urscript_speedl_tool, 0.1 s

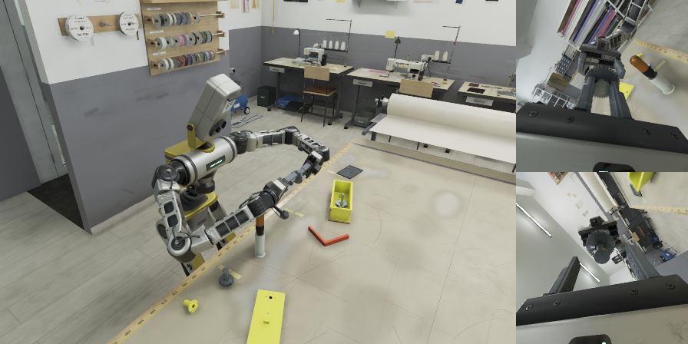R 128 668 1144, 59 0 81, -34 91 25, 76. L 173 665 1200, -59 7 -80, -28 92 29, 24. Base. Camera 982, 0 48 88, 100 -1 0

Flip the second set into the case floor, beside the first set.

speedl(in_tool([0.017, 0.006, -0.040, -0.08, 0.01, -0.02]), a=5) # right
rq_move(94) # right
speedl(in_tool([-0.004, -0.044, -0.067, -1.01, -0.34, 0.40]), a=5) # left
rq_move(255) # left
set_base([0.000, 0.000, 0.00])
